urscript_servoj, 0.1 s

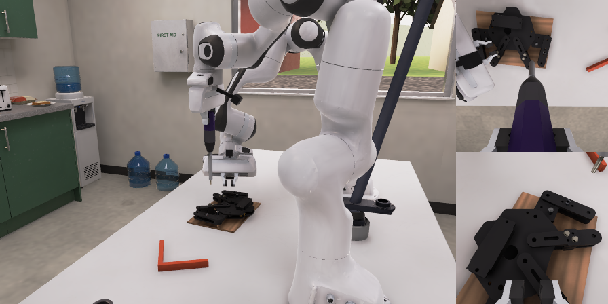R joints 5 19 21 139 76 45 30, 430 -64 96, -23 74 -63, 95 30 1, 14. L joints 28 -10 10 127 2 62 36, 453 54 348, 1 -1 -100, 0 100 -1, 34. Camera 17 1081 545, 33 -91 -26, -94 -34 -1
servoj([0.0909, 0.3392, 0.3658, 2.4326, 1.3262, 0.7891, 0.5156]) # right
rq_move(211) # right
servoj([0.4866, -0.1692, 0.1673, 2.2207, 0.0311, 1.0758, 0.6370]) # left
rq_move(148) # left

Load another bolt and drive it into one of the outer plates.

servoj([0.1382, 0.3710, 0.3809, 2.4101, 1.3008, 0.7318, 0.5507]) # right
rq_move(230) # right
servoj([0.4687, -0.2201, 0.1453, 2.3503, 0.0296, 1.0019, 0.5944]) # left
rq_move(179) # left
